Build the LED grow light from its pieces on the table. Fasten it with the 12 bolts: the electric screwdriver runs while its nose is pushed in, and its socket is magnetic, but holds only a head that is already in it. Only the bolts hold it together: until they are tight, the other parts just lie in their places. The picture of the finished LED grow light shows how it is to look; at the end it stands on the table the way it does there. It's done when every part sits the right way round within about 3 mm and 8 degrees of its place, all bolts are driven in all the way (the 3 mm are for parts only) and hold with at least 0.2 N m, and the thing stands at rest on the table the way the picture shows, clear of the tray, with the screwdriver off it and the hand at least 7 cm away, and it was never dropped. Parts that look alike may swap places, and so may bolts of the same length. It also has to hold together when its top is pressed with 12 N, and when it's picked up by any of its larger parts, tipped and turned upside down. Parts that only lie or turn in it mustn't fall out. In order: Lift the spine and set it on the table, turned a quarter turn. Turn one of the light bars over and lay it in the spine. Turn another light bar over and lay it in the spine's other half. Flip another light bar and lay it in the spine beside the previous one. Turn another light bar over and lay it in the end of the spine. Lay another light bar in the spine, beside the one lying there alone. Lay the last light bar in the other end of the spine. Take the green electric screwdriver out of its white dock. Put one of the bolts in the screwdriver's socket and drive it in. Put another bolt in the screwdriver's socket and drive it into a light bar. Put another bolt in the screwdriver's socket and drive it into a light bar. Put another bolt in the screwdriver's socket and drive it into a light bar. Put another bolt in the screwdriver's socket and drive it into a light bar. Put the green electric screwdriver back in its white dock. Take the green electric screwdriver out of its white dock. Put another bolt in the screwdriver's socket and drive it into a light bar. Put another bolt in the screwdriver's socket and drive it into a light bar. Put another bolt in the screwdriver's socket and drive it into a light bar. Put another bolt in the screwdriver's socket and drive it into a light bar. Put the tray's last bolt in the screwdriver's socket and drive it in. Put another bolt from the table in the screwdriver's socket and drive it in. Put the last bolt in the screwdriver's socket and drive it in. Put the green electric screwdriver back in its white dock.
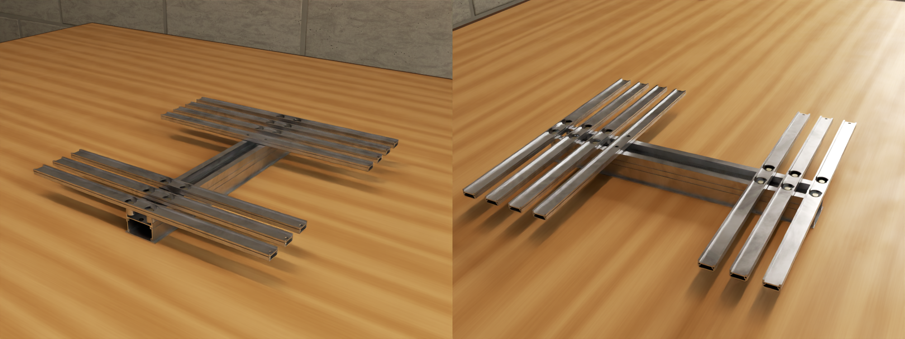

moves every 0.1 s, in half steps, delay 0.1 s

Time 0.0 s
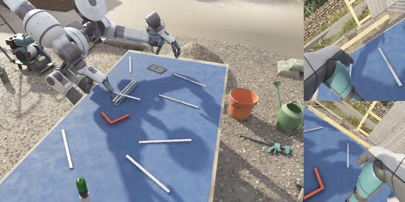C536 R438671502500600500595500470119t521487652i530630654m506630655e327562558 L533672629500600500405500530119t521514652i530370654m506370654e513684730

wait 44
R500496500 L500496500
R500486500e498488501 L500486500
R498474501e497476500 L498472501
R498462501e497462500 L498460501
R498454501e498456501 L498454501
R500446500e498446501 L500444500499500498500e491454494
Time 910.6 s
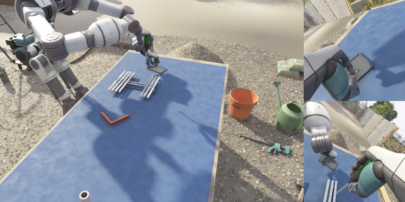C536 R496658623516598509558483579021t522538653i534578655m509582654e382618530 L511731693504600498429501430000t524457634i527427636m509446593e448647778

L529510556509460503500
L519508538506472503500
L510504524504482501500
L503502511
L502500504501498499500
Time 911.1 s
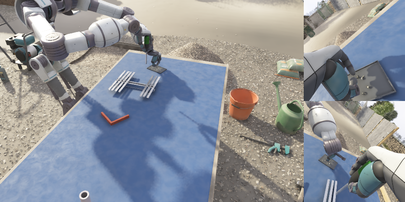C536 R496658623516598509558483579021t522538653i534578655m509582654e382618530 L516733704501600503450503413000t524457634i527427636m509446593e449649776

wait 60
Rt503522493
hold
hold
hold
hold
hold
hold
hold
hold
hold
hold
hold
hold
hold
hold
hold
hold
hold
hold
hold
hold
hold
hold
hold
hold
hold
hold
hold
hold
hold
hold
hold
hold
hold
Rm499489495
hold
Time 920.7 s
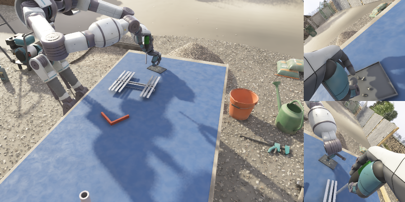C536 R496658623516598509558483579021t522538653i534578655m509581654e382618530 L516733704502600503450504413000t524457634i527427636m509446593e449649776

hold
hold
Rt503523493
hold
hold
hold
Rt503522493m500489496
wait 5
Rt502521494
hold
hold
Ri498488496
Rm500490496
Rt502520494
Ri498489496
hold
hold
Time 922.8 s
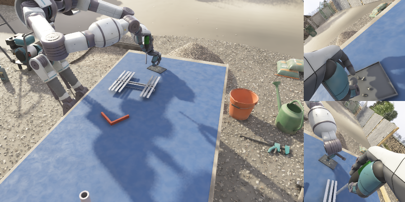C536 R496658623516598509558483579021t522538653i534578655m509581654e382618530 L516733704502600503450504413000t524457634i527427636m509446593e449649776

hold
Rt503521493i498488496
hold
hold
hold
Rt502522493m499489495
hold
hold
Rm500489496
hold
hold
hold
hold
hold
hold
hold
Rt502521493
hold
hold
hold
Rt502522493
hold
hold
hold
hold
hold
Rt502521493
hold
hold
hold
Rt502522493
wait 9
Rt502521493 L501500499500498500500
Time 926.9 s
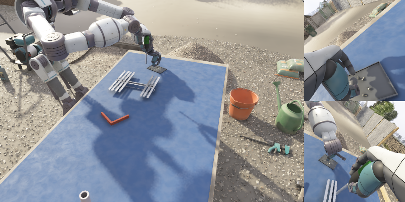C536 R496658623516598509558483579021t522538653i534578655m508581654e382618530 L516733704502600503450504413000t524457634i527427636m509446593e449649776

L503502497500494500500
L506504494500490500500
Rt502522493 L507504493500486500500
L508504491500486500500
L507506493500486500500e508502474
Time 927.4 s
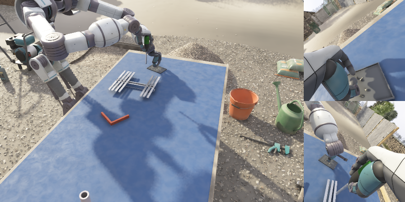C536 R496658623516598509558483579021t522538653i534578655m508581654e382618530 L518734703502600503458503409000t524457634i527427636m509446593e450651772

L507506493500486500500
L508504491500486500500
L507506493500486500500
L507506493500486500500
L507506493500488500500
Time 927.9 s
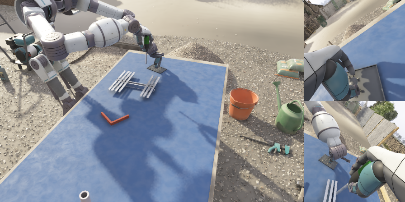C536 R496658623516598509558483579021t522538653i534578655m508581654e382618530 L520736701501600503471503404000t524457634i527427636m509446593e451652765

L504510496500492500500
L501510499
L500508500501498499500
L500504500
L499504499
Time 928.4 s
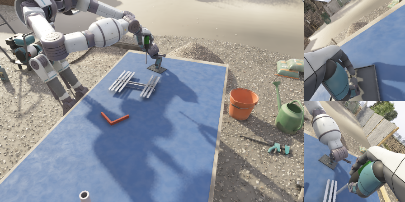C536 R496658623516598509558483579021t522538653i534578655m508581654e382618530 L520738700501600503474504404000t524457634i527427636m509446593e451654763

R500498500t502521493 L500504500
L500504500
L499504501
Rt502522493 L499504501
Rm500489495
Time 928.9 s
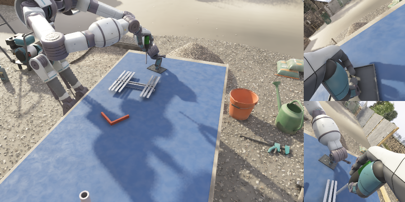C536 R496658623516598509558483579021t522538653i534578655m508581654e382618530 L520739700501600503474504404000t524457633i527427636m509446593e451654763

L500504500
hold
L500500500
hold
hold
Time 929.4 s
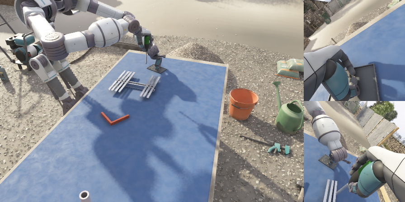C536 R496658623516598509558483579021t522538653i534578655m509581654e382618530 L520739700501600503474504404000t524456633i527427636m509446593e451654763

hold
Lt500501500
hold
hold
hold
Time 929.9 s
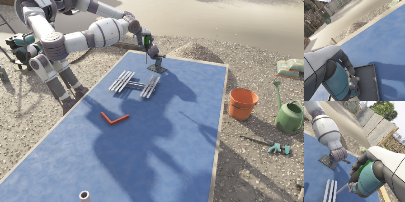C536 R496658623516598509558483579021t522538653i534578655m509581654e382618530 L520739700501600503474504404000t524457633i527427636m509446593e451654763

hold
hold
hold
hold
L500502500t500499500i500501500
